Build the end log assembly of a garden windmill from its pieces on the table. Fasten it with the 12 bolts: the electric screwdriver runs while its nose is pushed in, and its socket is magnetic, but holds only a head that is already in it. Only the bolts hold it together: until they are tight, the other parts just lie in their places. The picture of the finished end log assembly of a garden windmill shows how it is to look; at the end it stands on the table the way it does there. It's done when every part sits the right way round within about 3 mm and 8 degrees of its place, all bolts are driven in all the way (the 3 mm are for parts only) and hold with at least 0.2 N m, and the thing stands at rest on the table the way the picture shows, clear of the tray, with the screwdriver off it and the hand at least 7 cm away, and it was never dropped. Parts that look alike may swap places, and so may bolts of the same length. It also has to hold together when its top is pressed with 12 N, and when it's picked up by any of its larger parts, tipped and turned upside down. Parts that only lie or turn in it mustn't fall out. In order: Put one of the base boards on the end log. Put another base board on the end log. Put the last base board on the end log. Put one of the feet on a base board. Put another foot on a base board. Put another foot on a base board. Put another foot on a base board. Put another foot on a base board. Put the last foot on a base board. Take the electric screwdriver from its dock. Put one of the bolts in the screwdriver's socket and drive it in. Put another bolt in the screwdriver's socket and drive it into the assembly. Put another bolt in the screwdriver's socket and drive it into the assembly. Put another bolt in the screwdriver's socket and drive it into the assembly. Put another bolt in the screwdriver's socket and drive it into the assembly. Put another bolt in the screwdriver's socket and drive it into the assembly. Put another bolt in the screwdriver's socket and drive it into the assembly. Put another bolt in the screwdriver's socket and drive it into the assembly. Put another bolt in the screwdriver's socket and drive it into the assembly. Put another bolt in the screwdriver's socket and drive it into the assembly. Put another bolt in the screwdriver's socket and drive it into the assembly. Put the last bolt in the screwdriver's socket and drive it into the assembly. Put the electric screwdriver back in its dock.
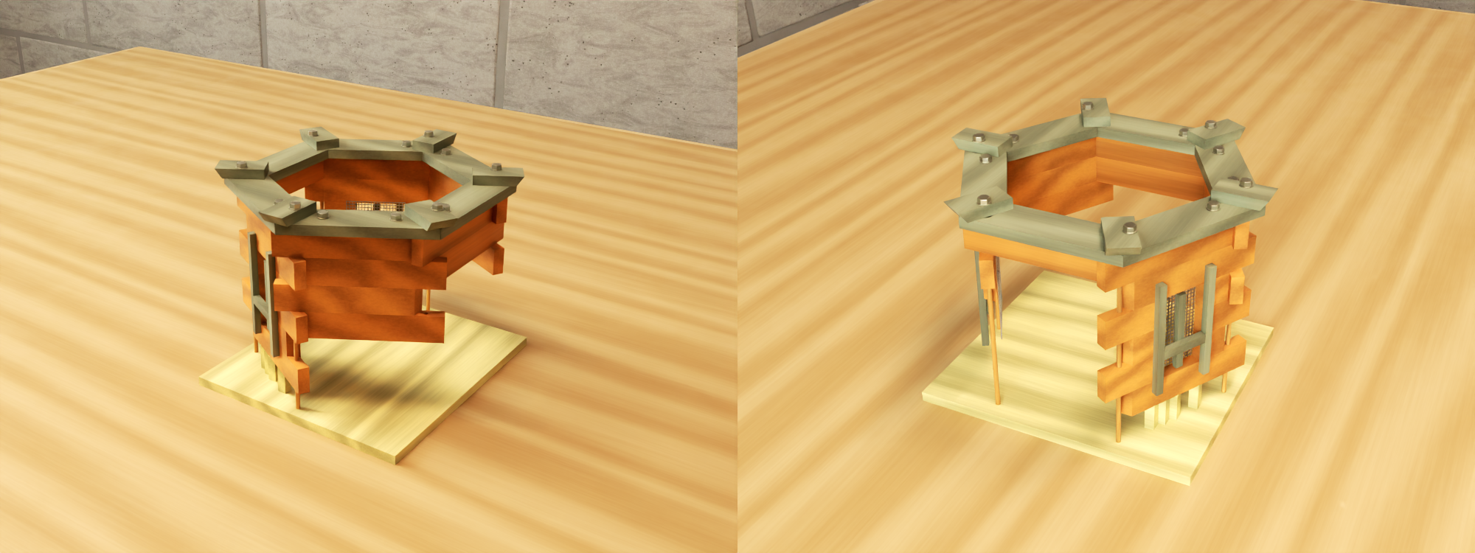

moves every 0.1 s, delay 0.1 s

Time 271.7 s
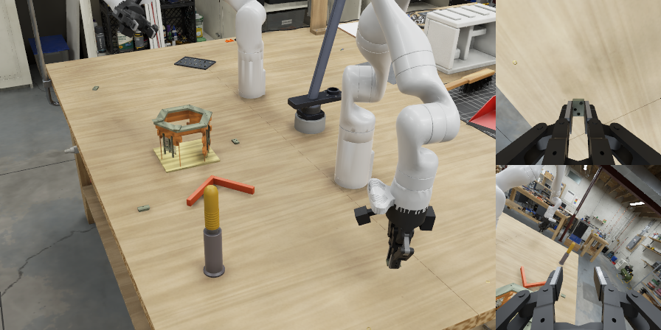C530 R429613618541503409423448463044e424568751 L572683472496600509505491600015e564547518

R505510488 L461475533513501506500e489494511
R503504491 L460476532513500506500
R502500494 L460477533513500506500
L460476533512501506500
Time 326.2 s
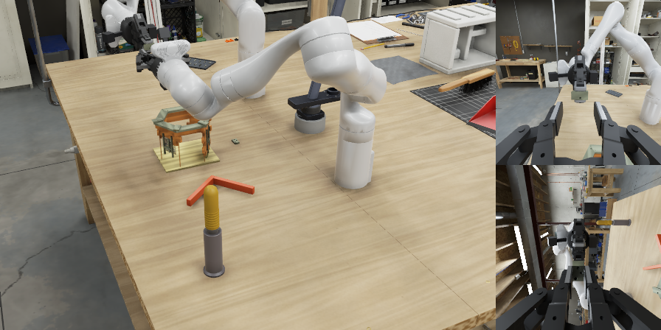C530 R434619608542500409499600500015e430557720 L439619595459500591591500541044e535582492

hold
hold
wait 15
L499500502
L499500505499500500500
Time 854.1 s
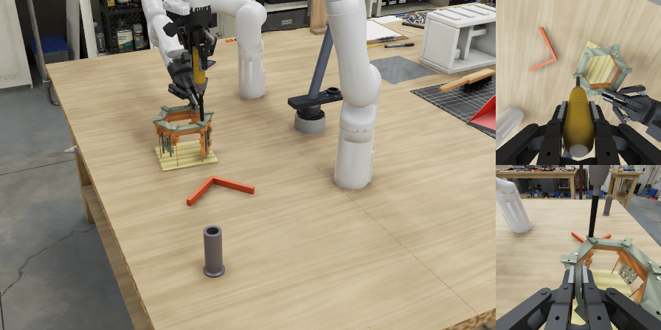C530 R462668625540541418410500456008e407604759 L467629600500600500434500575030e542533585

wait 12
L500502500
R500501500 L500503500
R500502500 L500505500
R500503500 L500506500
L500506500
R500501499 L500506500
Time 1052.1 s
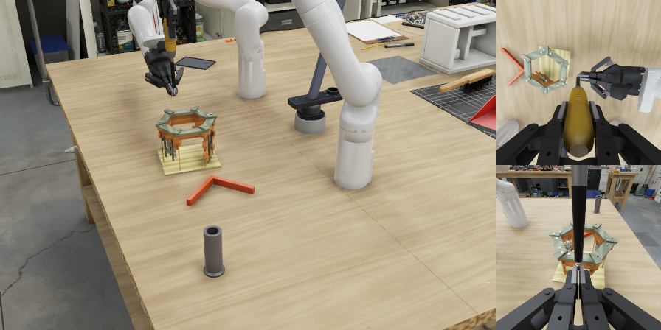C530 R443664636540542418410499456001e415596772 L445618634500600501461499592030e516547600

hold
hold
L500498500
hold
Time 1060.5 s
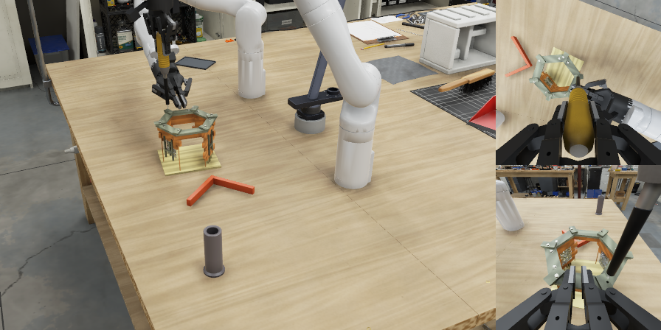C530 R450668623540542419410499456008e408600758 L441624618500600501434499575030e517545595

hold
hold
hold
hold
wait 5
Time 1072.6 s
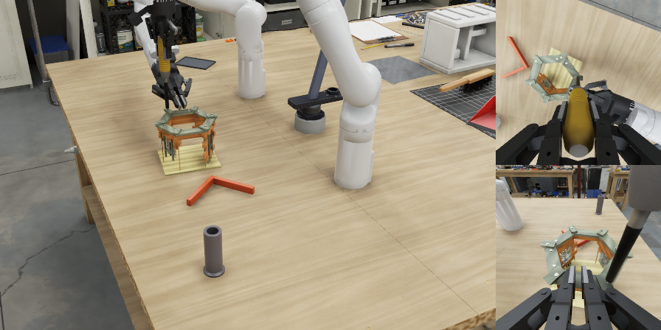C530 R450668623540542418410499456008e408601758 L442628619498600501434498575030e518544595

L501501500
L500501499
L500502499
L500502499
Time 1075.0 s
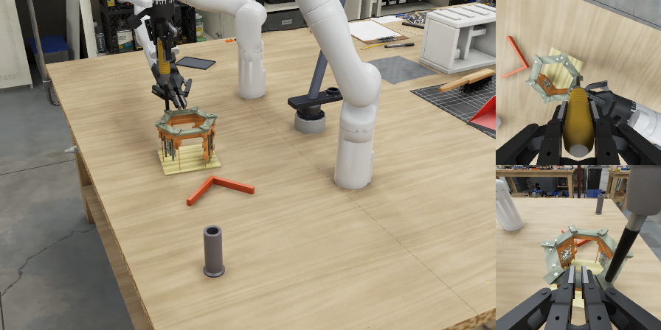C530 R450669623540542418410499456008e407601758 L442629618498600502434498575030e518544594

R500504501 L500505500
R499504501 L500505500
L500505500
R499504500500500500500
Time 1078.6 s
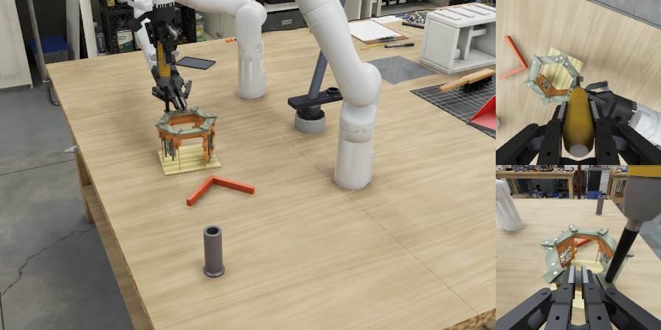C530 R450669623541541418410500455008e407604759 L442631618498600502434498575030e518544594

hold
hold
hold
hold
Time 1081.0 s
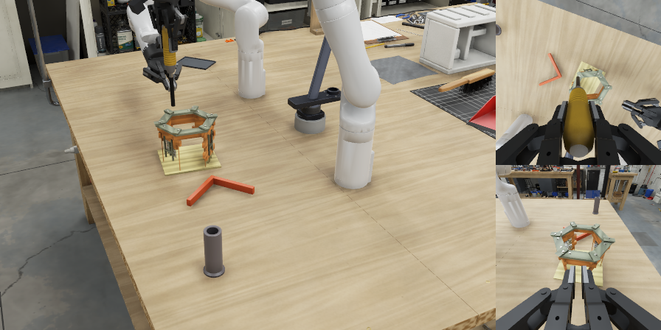C530 R441660642539542418410499456015e420593778 L452610581498600502434498575030e531536579

R487487527 L518498451
R492491518 L519500452499500499500
R494494511 L519501451
R497497505 L517503451
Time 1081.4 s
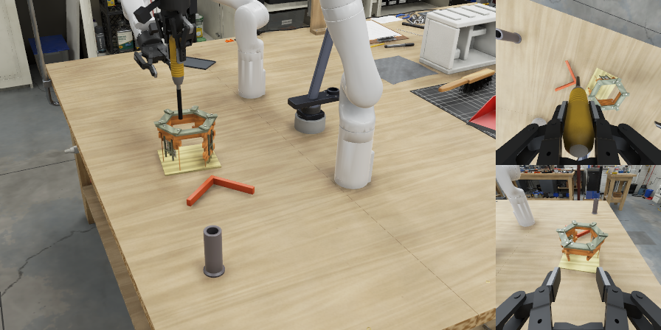C530 R435655654540541418410500456050e428589787 L459609559499600501434498575030e537534573

L515503449e502500491
R500500500 L514505449
L515507449
L514507449
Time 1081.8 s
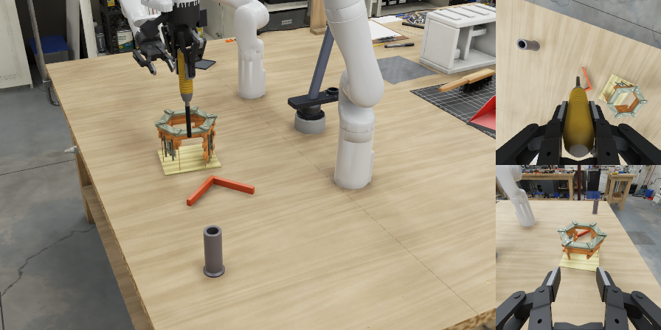C530 R434654655540541418410500456050e429589787 L465611538499600501434498575030e538534568

L513506448
L513508448
L515510449
L514512450
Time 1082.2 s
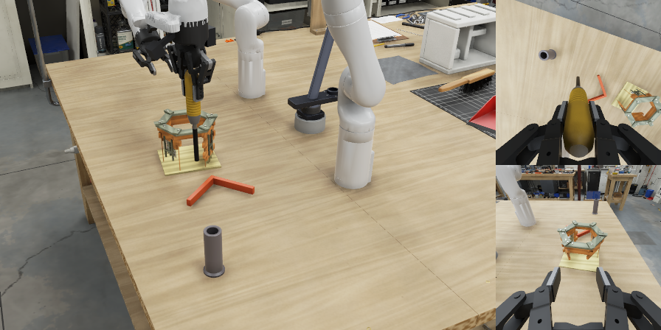C530 R434654655540541418410500456050e429589787 L471614516500600501434499575030e535536561

L514513450
L513518452
L511522457499499500500
L509525468
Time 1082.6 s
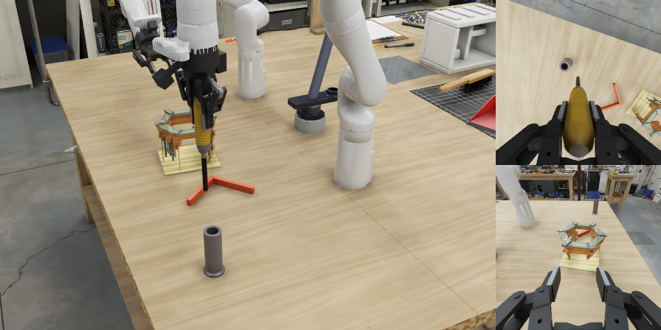C530 R434654655540541418410500456050e429589787 L476619497500600501434499575030e532539550

L506523478
L504517488
L502512496
hold
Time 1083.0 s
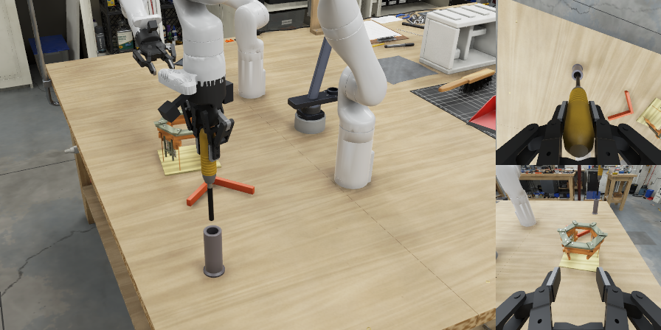C530 R434654655540541418410500455050e429589787 L480630485500600501433499575030e529543544

L500501501
hold
L500499500
hold
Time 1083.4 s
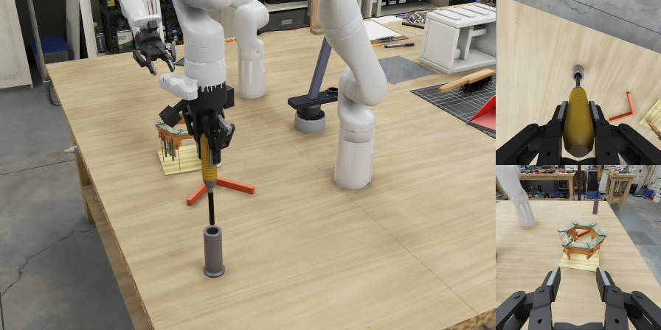C530 R434654655541541418410500455050e429589787 L480632485500600501434499575030e529542545

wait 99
L499502500500501500500
L499506500
L498514501
L499521500
L499528500
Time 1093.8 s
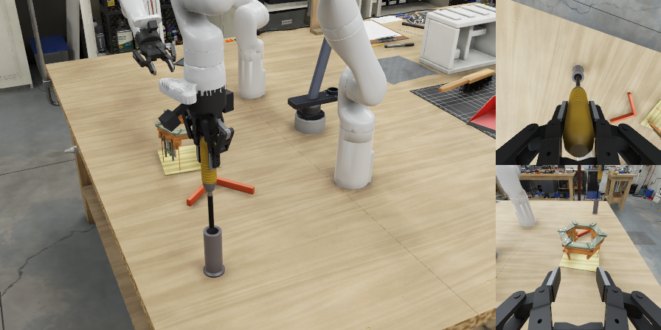C530 R434654655541541418410500455050e429589787 L480635485500600501434499575030e529543544

L500532500
L499533500
L500533500
L500530501
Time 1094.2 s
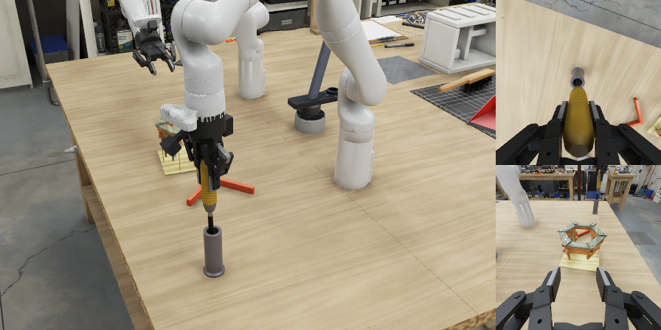C530 R434654655540541418410500455050e429589787 L479646484500600501434499575030e526545542

L500526501
L499519500
L500513500
L500508500
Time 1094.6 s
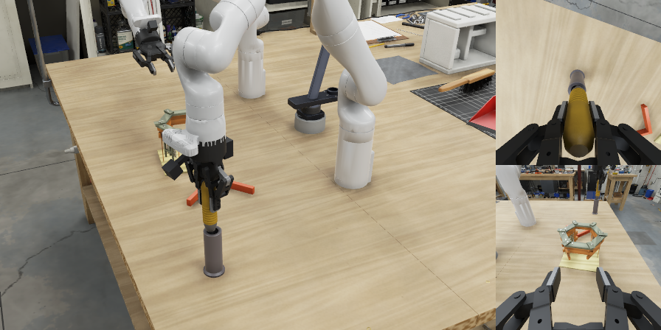C530 R434654655540541418410500455050e429589787 L479659485500600501434499575030e523547540

L501509501
L501510501
hold
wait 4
L501510501501500499520
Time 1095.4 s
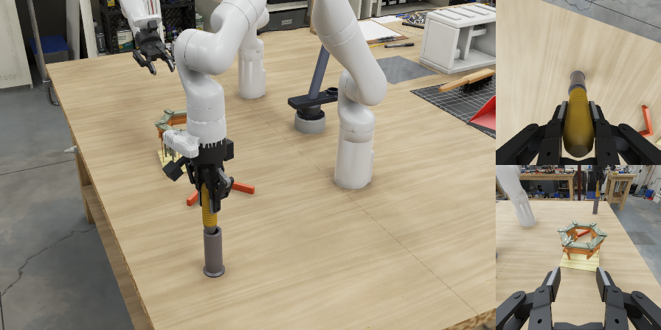C530 R434654655541541418410500455050e429589787 L479660484499600500434499575030e523547540

hold
hold
L501509501
L499499499499500501500
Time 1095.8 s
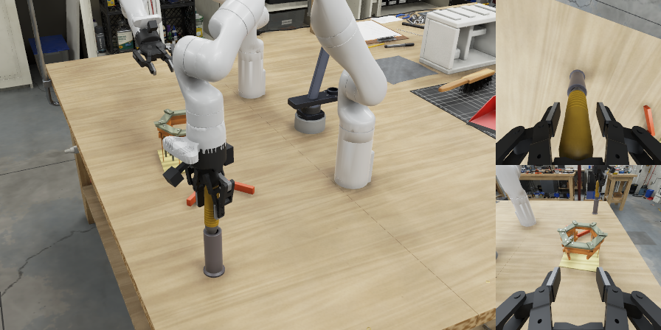C530 R434654655541541418410500455050e429589787 L480663485500600502434499575049e522548539

hold
L501499501
L501495500
L501489500
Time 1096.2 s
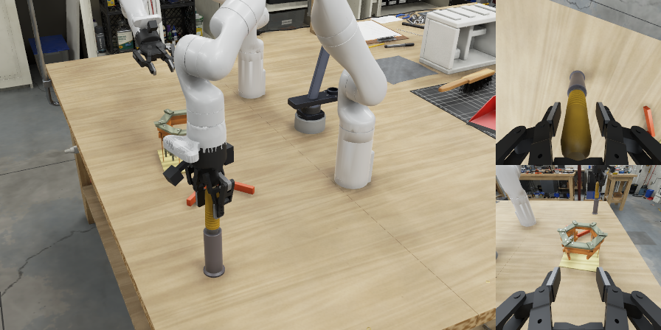C530 R434654655541541418410500455050e429589787 L479662485500600501434499575050e523548540

L500481500
L500474500
L500468499
L500467499
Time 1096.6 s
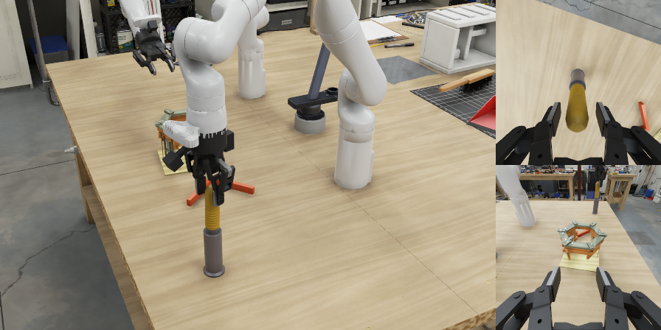C530 R434654655541541418410500455050e429589787 L480653485499600501434499575050e525546541

L500470499
L501477500
L501485501
L501490500
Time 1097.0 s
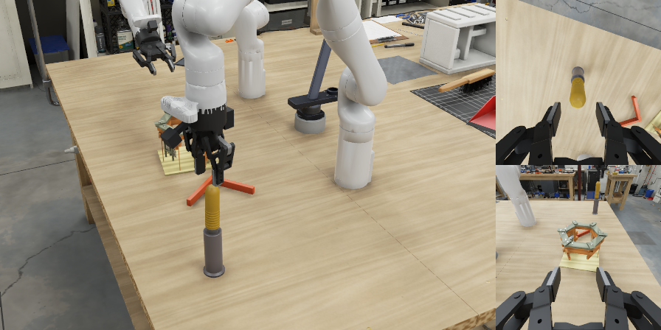C530 R434654655541541418410500455050e429589787 L480642484499600501434499575050e528543543

hold
L500499500
hold
hold
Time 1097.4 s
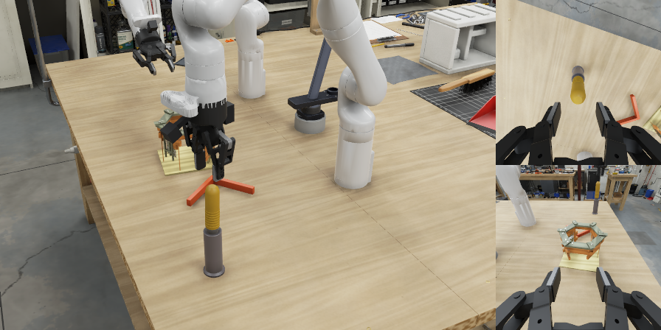C530 R434654655541541418410500455050e429589787 L480640485499600501434499575050e528543544

hold
hold
hold
hold
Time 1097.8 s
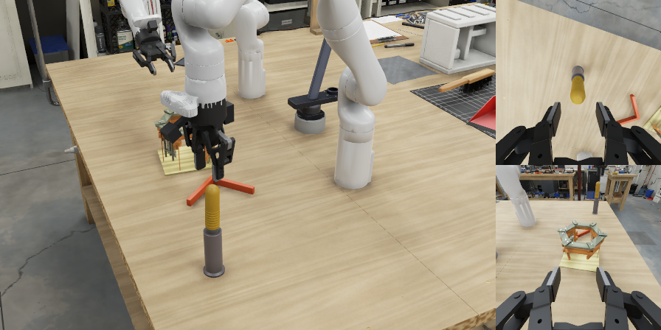C530 R434654655541541418410500455050e429589787 L480640485500600501434499575050e528543544

hold
hold
hold
hold
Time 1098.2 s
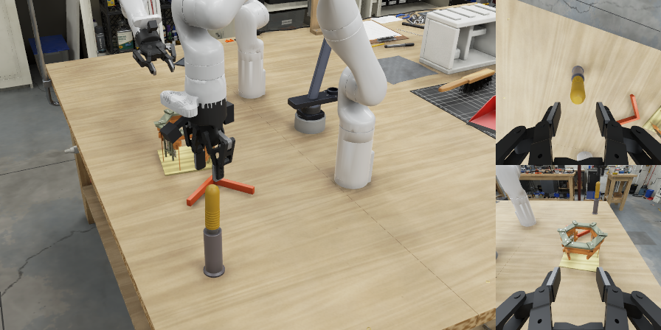C530 R434654655541541418410500455050e429589787 L480640485500600501434499575050e528543544

done
